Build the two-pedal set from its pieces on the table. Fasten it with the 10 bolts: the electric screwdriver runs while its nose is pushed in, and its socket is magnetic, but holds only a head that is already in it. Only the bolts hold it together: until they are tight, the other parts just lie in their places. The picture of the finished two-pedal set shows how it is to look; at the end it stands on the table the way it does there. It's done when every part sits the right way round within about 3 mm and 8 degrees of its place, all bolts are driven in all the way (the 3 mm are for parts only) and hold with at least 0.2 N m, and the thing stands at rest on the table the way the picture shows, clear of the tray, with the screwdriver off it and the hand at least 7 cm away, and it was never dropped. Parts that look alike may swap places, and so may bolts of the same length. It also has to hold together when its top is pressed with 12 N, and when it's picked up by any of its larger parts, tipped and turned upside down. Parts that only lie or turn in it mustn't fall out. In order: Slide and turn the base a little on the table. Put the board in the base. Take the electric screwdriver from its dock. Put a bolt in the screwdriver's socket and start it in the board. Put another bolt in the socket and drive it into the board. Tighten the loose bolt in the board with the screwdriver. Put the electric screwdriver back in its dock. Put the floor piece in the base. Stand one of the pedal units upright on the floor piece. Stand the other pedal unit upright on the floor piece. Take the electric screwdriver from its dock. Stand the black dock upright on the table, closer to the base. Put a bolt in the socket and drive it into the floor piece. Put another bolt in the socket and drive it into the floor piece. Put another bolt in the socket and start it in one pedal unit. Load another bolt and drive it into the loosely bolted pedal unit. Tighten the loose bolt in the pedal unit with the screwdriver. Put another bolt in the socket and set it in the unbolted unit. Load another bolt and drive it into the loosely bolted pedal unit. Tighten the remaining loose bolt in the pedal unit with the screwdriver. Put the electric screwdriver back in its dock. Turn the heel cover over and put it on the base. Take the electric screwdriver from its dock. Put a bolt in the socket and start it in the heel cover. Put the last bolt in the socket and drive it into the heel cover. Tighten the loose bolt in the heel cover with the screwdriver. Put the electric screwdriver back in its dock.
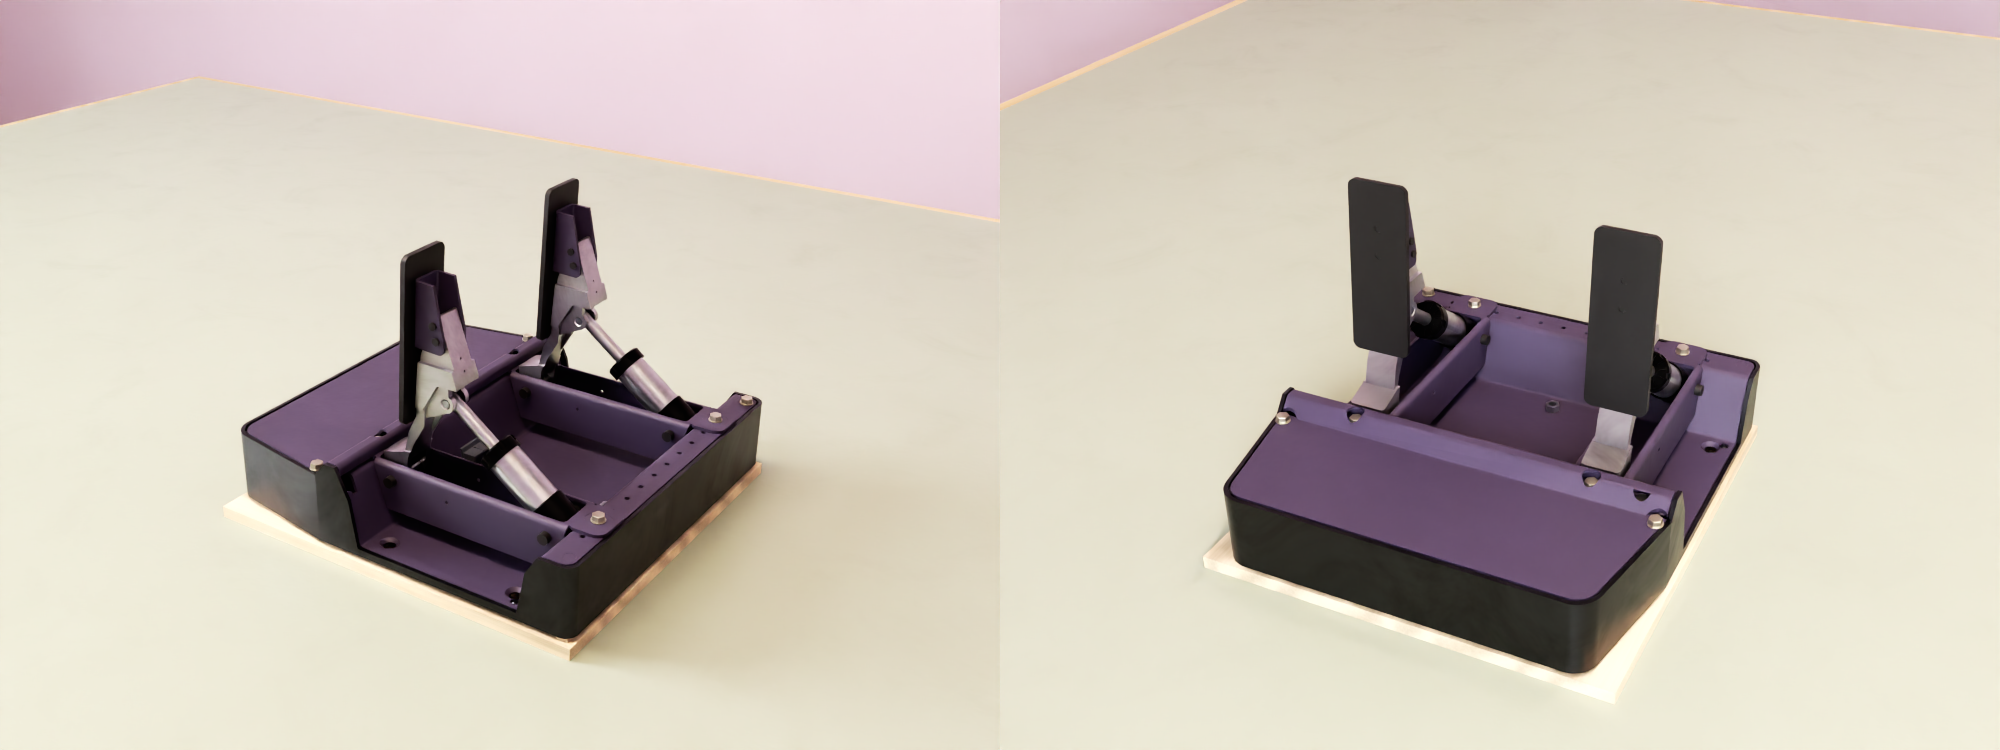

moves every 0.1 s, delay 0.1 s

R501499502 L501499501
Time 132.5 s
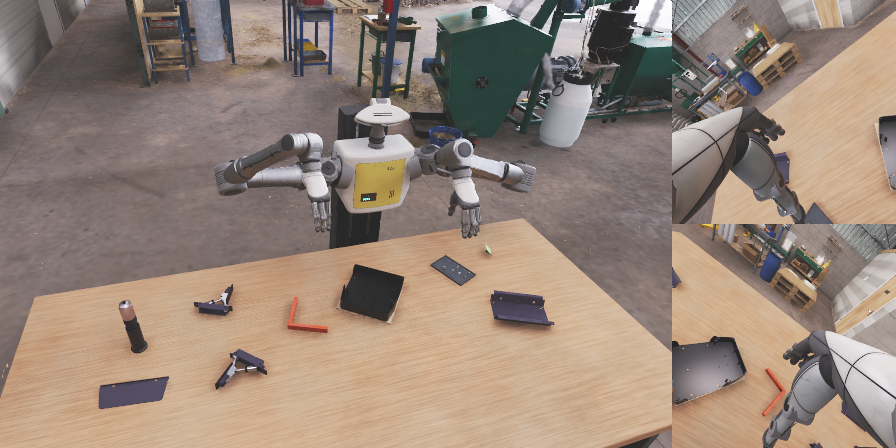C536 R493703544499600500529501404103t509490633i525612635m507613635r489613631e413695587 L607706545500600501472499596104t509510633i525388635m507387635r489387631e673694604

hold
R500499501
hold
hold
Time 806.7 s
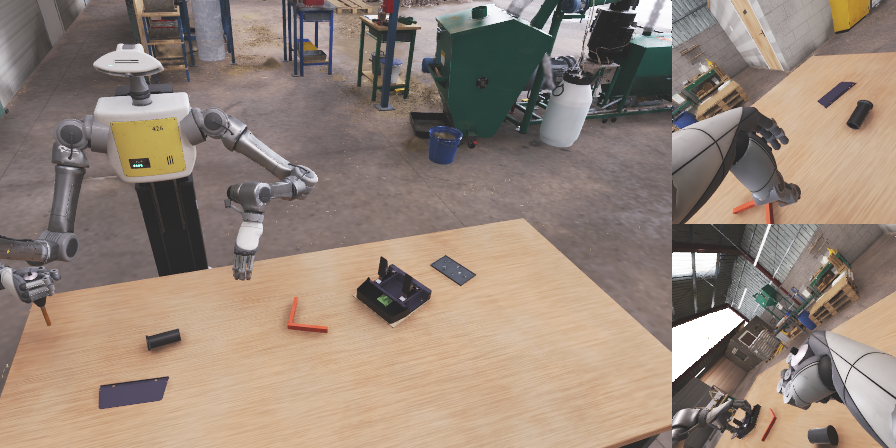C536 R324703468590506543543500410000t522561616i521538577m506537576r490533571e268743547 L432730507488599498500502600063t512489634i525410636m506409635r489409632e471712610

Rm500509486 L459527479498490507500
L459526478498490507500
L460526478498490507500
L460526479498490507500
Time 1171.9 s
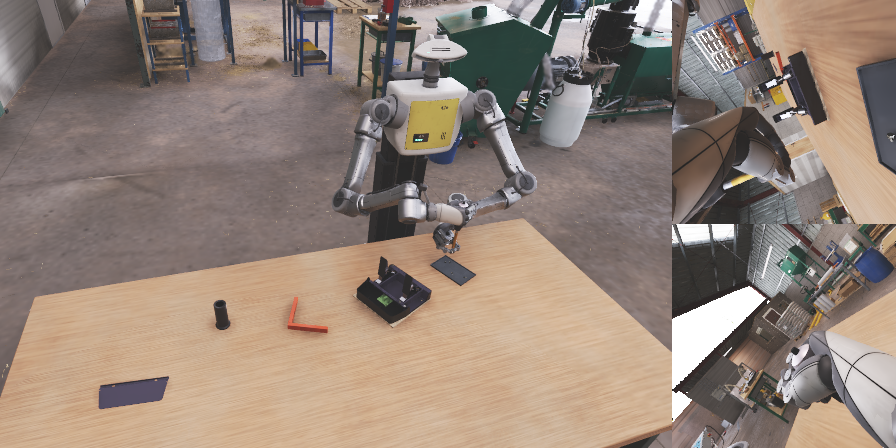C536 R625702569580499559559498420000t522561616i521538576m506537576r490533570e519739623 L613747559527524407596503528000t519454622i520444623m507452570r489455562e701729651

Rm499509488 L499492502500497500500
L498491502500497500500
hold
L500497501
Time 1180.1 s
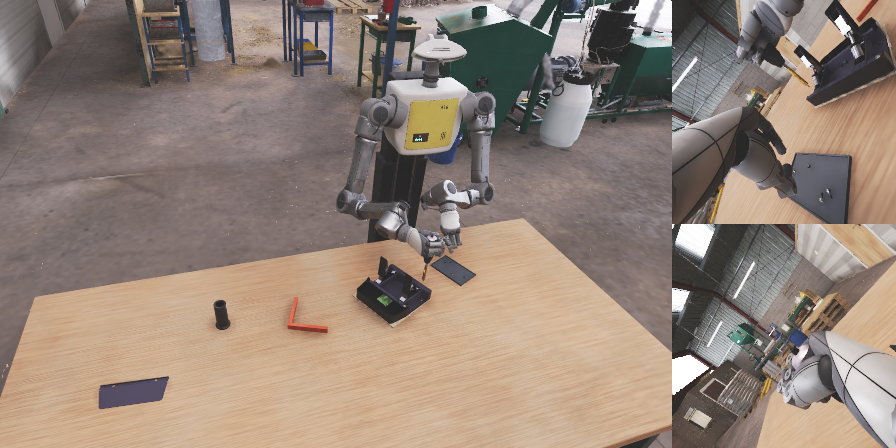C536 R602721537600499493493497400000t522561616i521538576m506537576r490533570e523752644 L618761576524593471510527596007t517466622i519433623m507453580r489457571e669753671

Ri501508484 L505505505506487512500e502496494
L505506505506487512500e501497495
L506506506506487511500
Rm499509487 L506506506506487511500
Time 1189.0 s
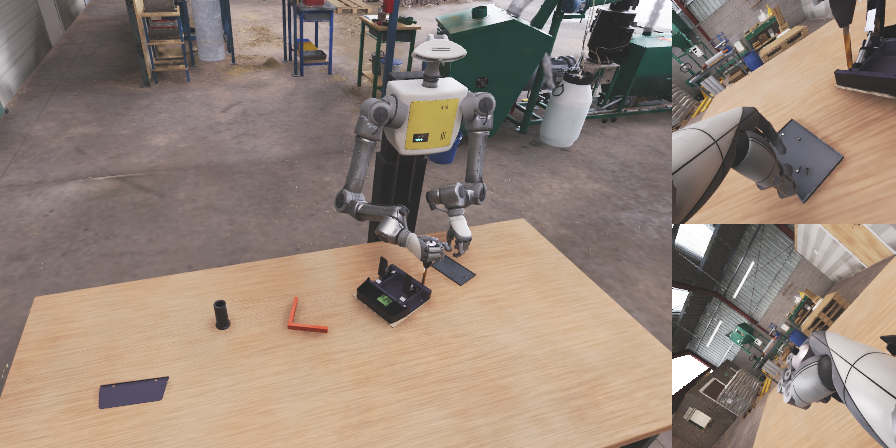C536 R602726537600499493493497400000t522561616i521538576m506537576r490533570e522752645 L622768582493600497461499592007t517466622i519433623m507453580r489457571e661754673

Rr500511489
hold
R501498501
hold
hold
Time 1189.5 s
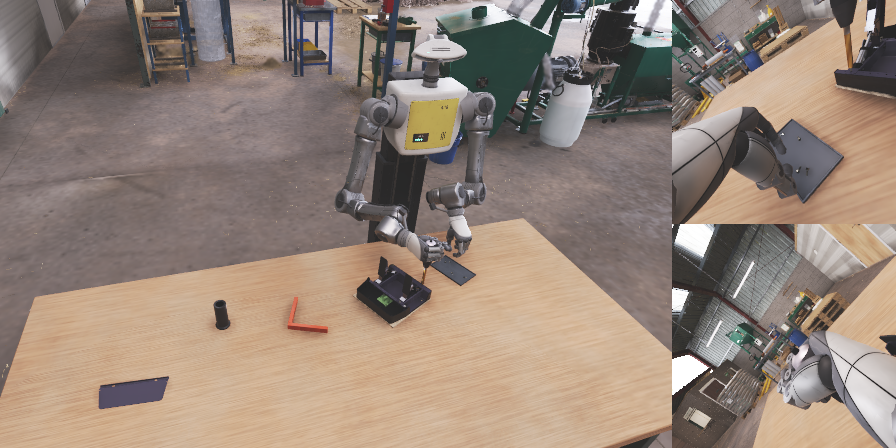C536 R602726537600499493493497400000t522561616i521538576m506537576r491533570e522753645 L622768582493600497461499592007t517466622i519433623m507453580r489457571e661754673

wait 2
Rr499511490
R501499502
R501500502
R501501502
hold
R500500502
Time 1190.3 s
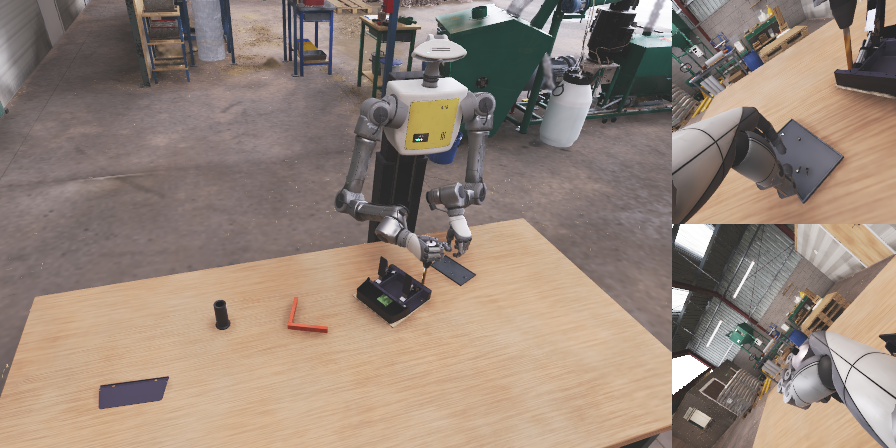C536 R602727537600499493493497400000t522561616i521538576m506537576r490533570e522753645 L622768582493600497461499592007t517466622i519433623m507453580r489457571e661754673

Rm499509487
hold
hold
hold
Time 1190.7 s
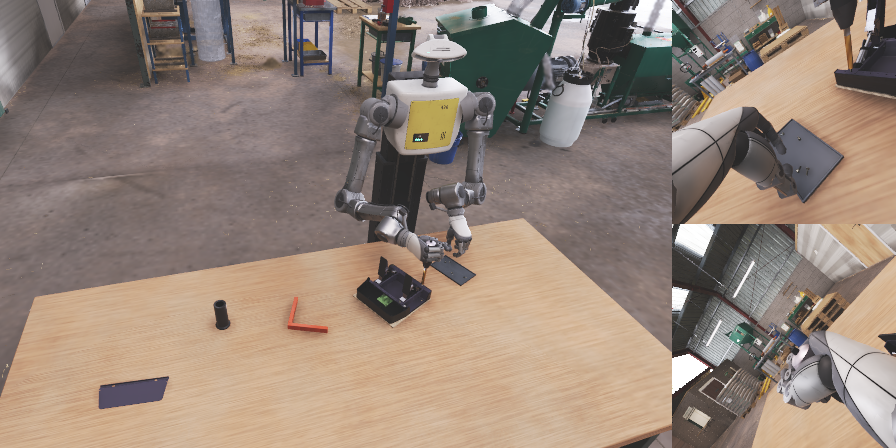C536 R602727537600500493493497400000t522561616i521538576m506537576r490533570e522753645 L622768582493600497461500592007t517466622i519433623m507453580r489457571e661754673

hold
Rr499511489
hold
hold
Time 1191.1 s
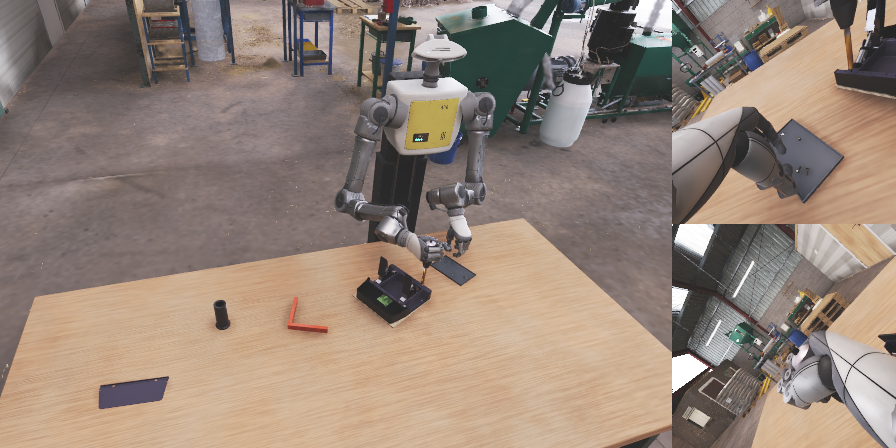C536 R602727537600500493493497400000t522561616i521538576m506537576r490533570e522753645 L622768582493600497461500592007t517466622i519433623m507453580r489457571e661754673

Rm500509488
hold
hold
hold
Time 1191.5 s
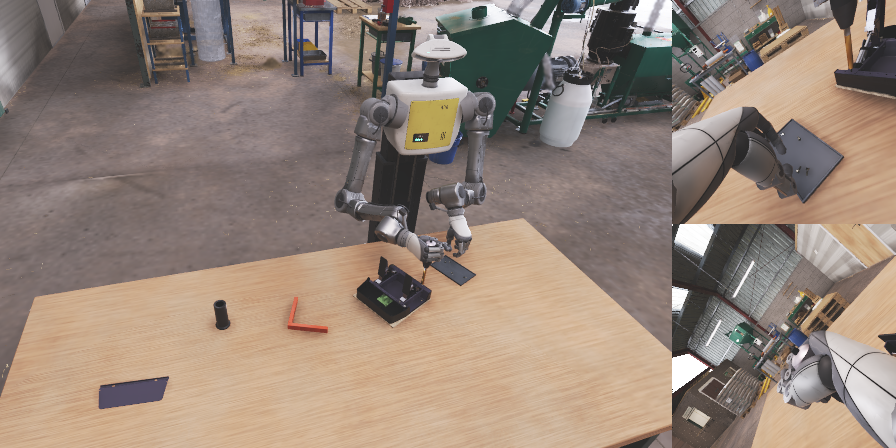C536 R602727537600500493493497400000t522561616i521538576m506537576r490533570e522753645 L622768582493600497461500592007t517466622i519433623m507453580r489457571e661754673

hold
hold
hold
hold
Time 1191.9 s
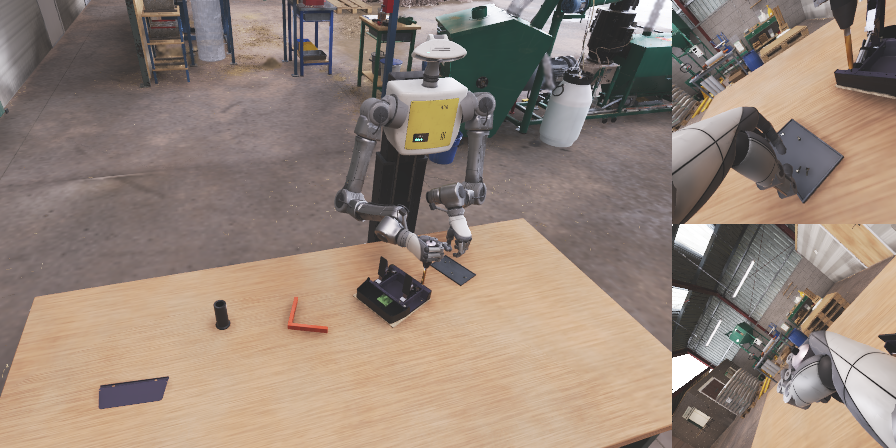C536 R602727537600500493493497400000t522561616i521538576m506537576r490533570e522753645 L622768582492600497461500592007t517466622i519433623m507453580r489457571e661754673

Rm501509487
hold
hold
hold
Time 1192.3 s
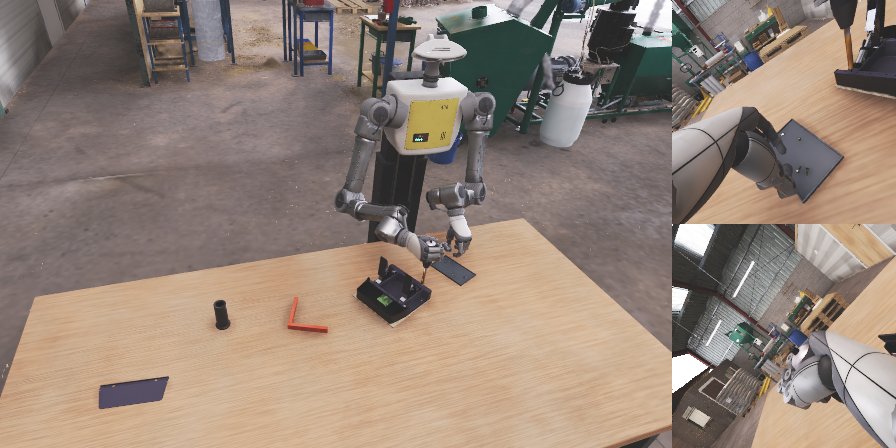C536 R602727537600500493493497400000t522561616i521538576m506537576r490533570e522753645 L622768582493600497461500592007t517466622i519433623m507453580r489457571e661754673

hold
R500499501501500500500
Rm500509487
hold
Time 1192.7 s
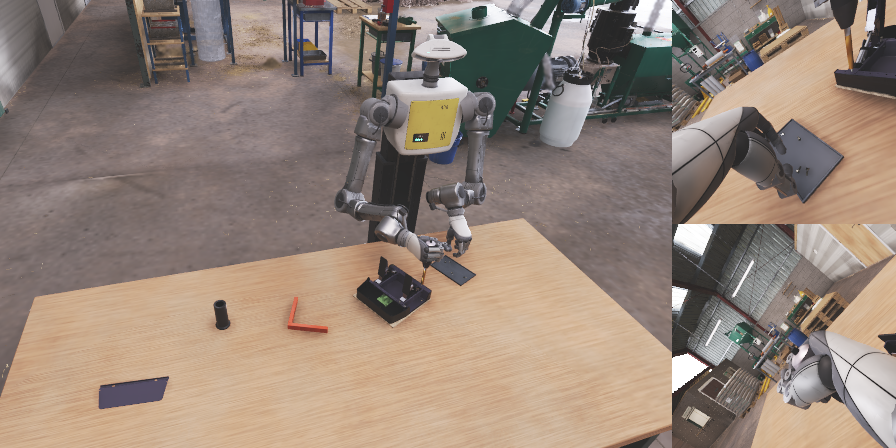C536 R602727537600500493493498400000t522561616i521538576m506537576r490533570e522753645 L622768582493600497461499592007t517466622i519433623m507453580r489457571e661754673

hold
hold
hold
Rr498511490
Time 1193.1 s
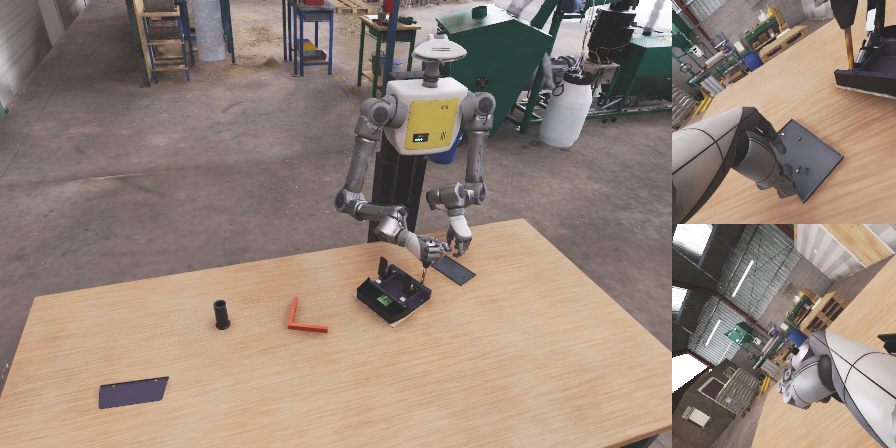C536 R602727537600500493493498400000t522561616i521538576m506537576r490533570e522753645 L622768582493600497461500592007t517466622i519433623m507453580r489457571e661754673

hold
Rm499509488
hold
hold
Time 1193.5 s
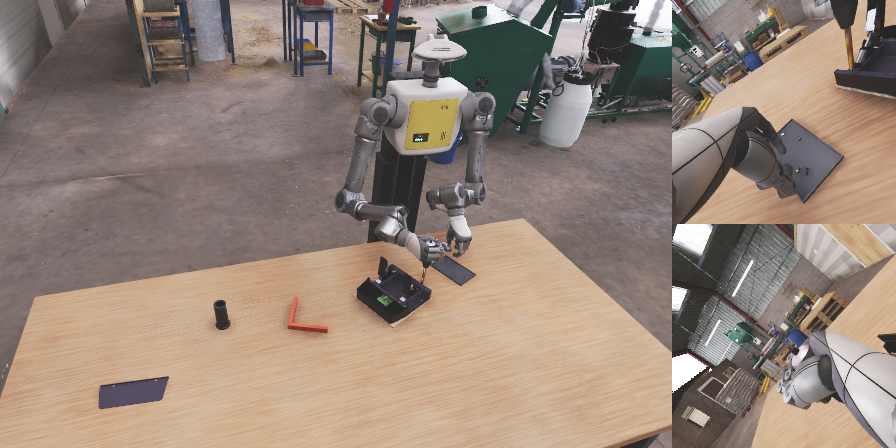C536 R602727537600500493493498400000t522561616i521538576m506537576r490533570e522753645 L622768582493600497461500592007t517466622i519433623m507453580r489457571e661754673

hold
Rr499511489
R501498501m500509487
R501497500r500511489
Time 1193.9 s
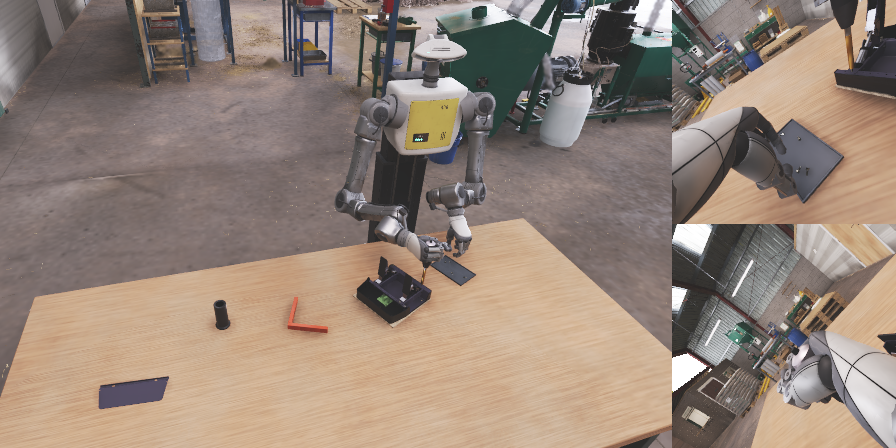C536 R602727537600500493493498400000t522561616i521538576m505537576r490533570e522753645 L622768582493600497461500592007t517466622i519433623m507453580r489457571e661754673

R500496500
R500496501
hold
hold
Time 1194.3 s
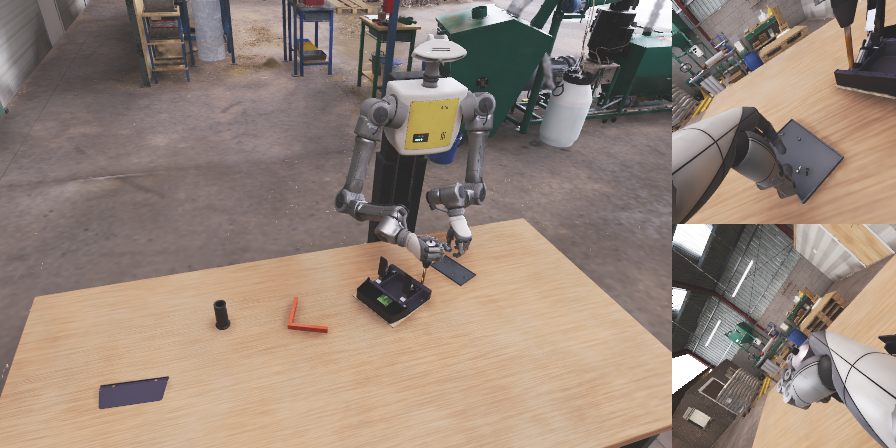C536 R602727537600499493493498400000t522561616i521538576m506537576r490533569e522753645 L622768582493600497461499592007t517466622i519433623m507453580r489457571e661754673

R501498502m501509488r499511490
R501499502
R501500501
R501501501
hold
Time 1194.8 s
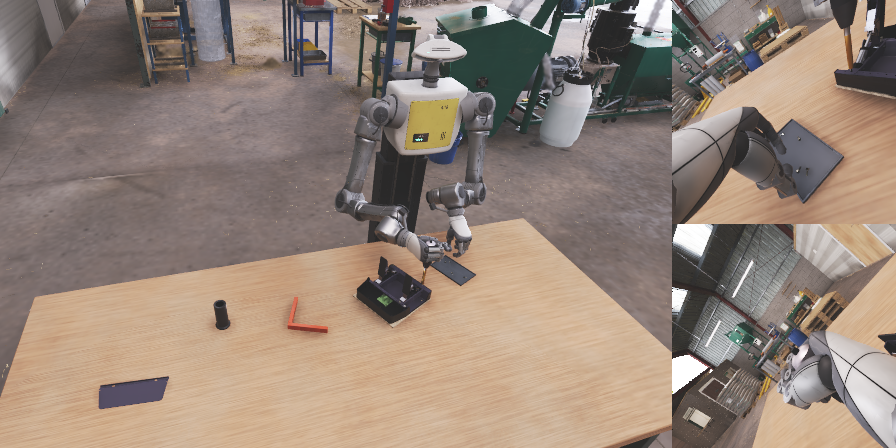C536 R602727537600499493493498400000t522561616i521538576m506537576r490533570e522753645 L622768582493600497461499592007t517466622i519433623m507453580r489457571e661754673

R501500502
hold
Rm500509487
hold
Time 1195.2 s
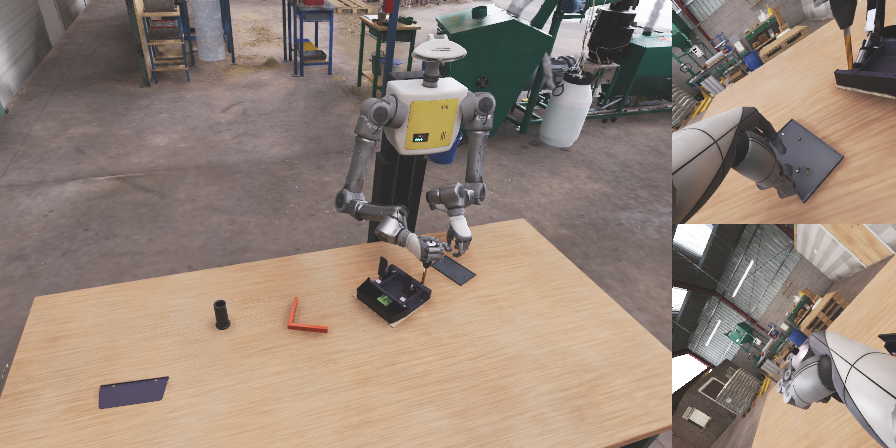C536 R602727537600500493493498400000t522561616i521538576m506537576r490533570e522753645 L622768582493600497461500592007t517466622i519433623m507453580r489457571e661754673

hold
hold
hold
hold
hold
hold
Rm499509487
hold
hold
hold
hold
hold
hold
Rm500509487
Rr499511489
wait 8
R500499501m501509488
R499498501i500509485
R499496500
hold
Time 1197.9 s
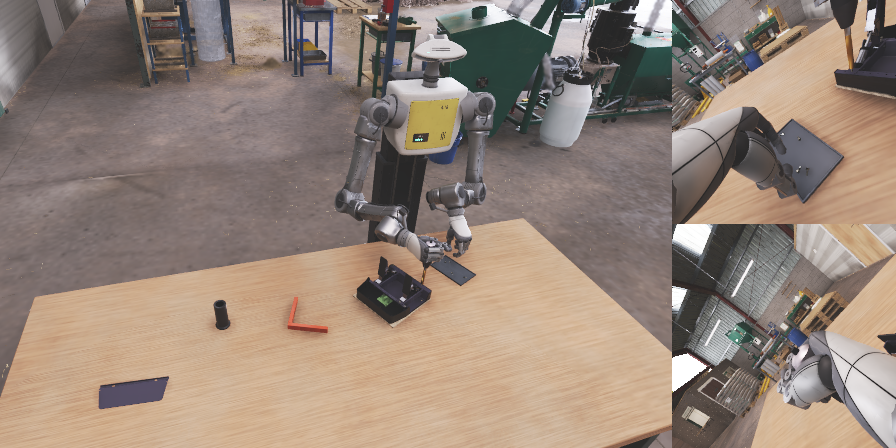C536 R602727537600500493493498400000t522561616i521538576m506537576r490533570e522753645 L622768582493600497461499592007t517466622i519433623m507453580r489457571e661754673

R501496501
hold
hold
Rm500509487
R500500502
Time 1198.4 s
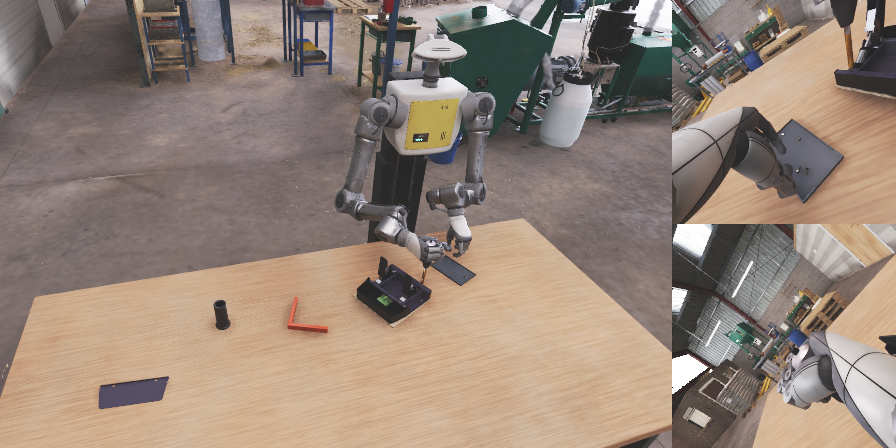C536 R602726537600499493493498400000t522561616i521538576m506537576r490533570e522752645 L622768582492600497461500592007t517466622i519433623m507453580r489457571e661754673

hold
R501500501
R501499501
Ri501508484
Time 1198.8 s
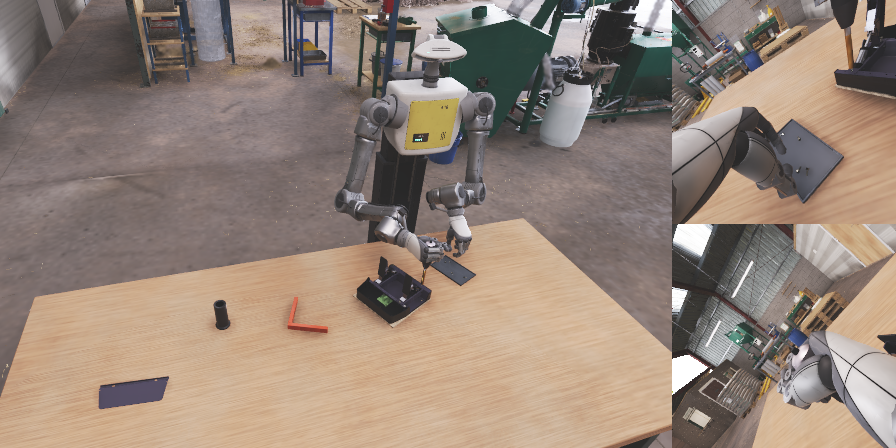C536 R602727537600499493493498400000t522561616i521538576m506537576r490533570e522752645 L622768582493600497461499592007t517466622i519433623m507453580r489457571e661754673

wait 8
Rm499509488
hold
hold
hold
Rr500511490
hold
Rm500509487
hold
hold
hold
hold
Rm501509488
hold
Rr499511490
hold
hold
hold
hold
Rm500509487
hold
hold
hold
hold
hold
R502498502
hold
R503498502
R502499502
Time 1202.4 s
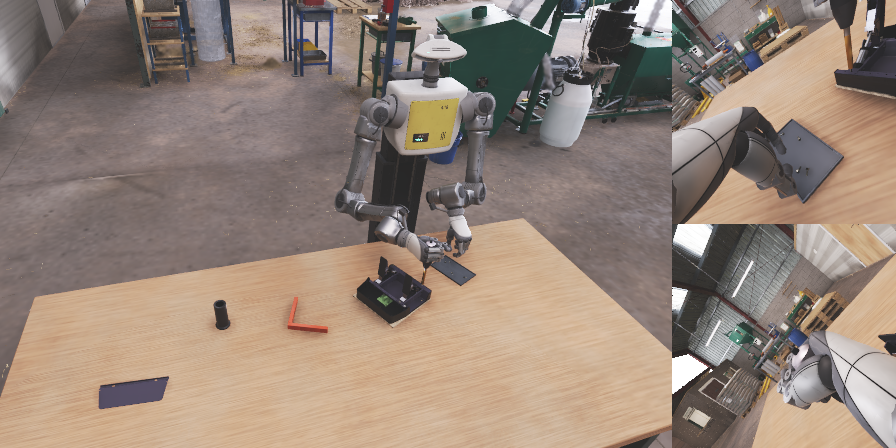C536 R602727537600500493493498400000t522561616i521538576m506537576r490533570e522753645 L622768582493600497461499592007t517466622i519433623m507453580r489457571e661754673

R501500502m499509487
hold
R500500501
hold
Rr498511489
hold
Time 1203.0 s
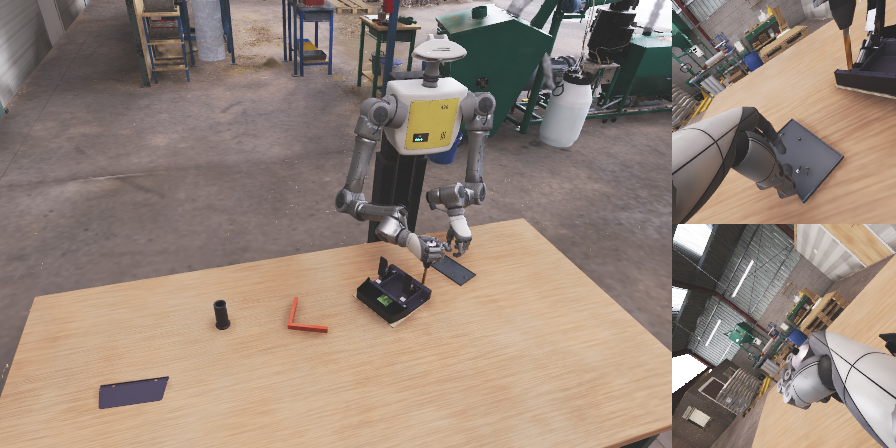C536 R602727537600500493493498400000t522561616i521538576m506537576r490534570e522753645 L622768582493600497461500592007t517466622i519433623m507453580r489457571e661754673

Rm500509487
Rr499511489
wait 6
Rm501509488
Rr500511489
hold
hold
hold
hold
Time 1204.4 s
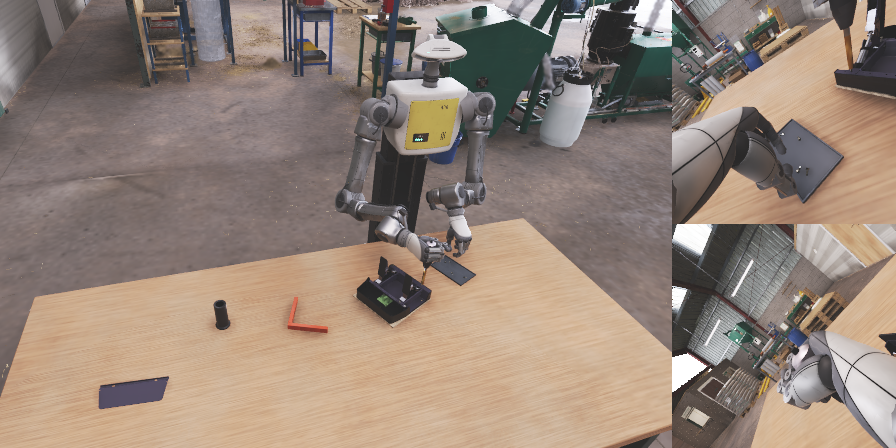C536 R602727537600500493493498400000t522561616i521538576m506537576r491533569e522753645 L622768582493600497461500592007t517466622i519433623m507453580r489457571e661754673

hold
Rm500509487
hold
hold
